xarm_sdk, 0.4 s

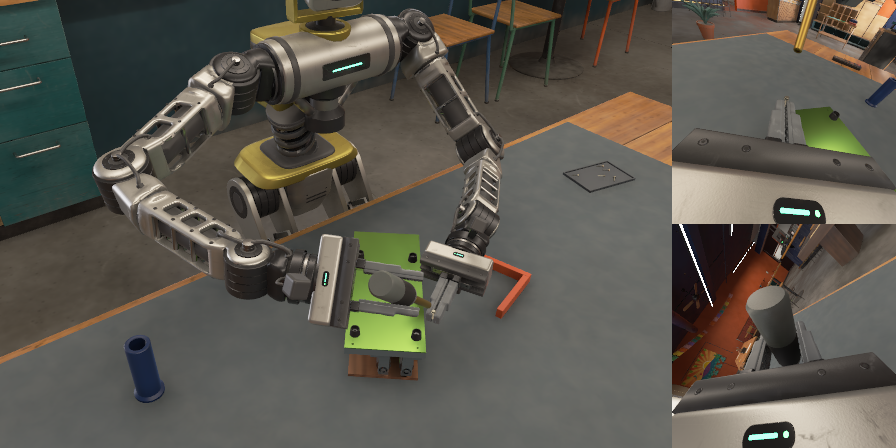R 618 -296 279, 72 69 -5, 48 -56 -68, 33. L 553 -166 117, 41 -88 -25, -91 -42 1, 2. Base. Camera 998 -710 785, -64 50 -59, 61 79 1
right.set_servo_cartesian([617.7, -296.3, 278.8, -94.1, -47.3, -43.5])
right.set_gripper_position(255)
left.set_servo_cartesian([552.6, -166.0, 116.8, 177.2, -75.8, -62.3])
left.set_gripper_position(13)
base.move(0.0, 0.0, 0.0)

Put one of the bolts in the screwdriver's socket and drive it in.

right.set_servo_cartesian([617.5, -296.2, 279.5, -94.0, -47.3, -43.5])
right.set_gripper_position(178)
left.set_servo_cartesian([556.2, -171.2, 115.8, 179.3, -75.7, -64.2])
left.set_gripper_position(0)
base.move(-0.1, 0.0, 0.0)
